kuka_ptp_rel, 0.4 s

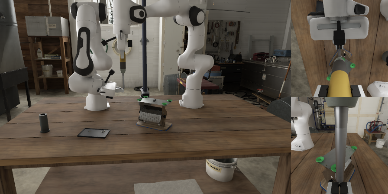R joints -21 0 21 158 87 82 22, 396 -167 213, 0 99 -14, 100 0 0, 2. L joints 27 12 33 94 -7 76 -31, 399 -158 402, -1 1 -100, -100 4 1, 32. Camera 1491 -138 473, -96 9 -27, 9 100 1

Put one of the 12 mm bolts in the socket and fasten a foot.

R: GRIP(2.8)
L: PTP_REL {A1 1.65, A2 -0.20, A3 -1.92, A4 0.02, A5 0.43, A6 0.06, A7 21.45}
L: GRIP(0.8)
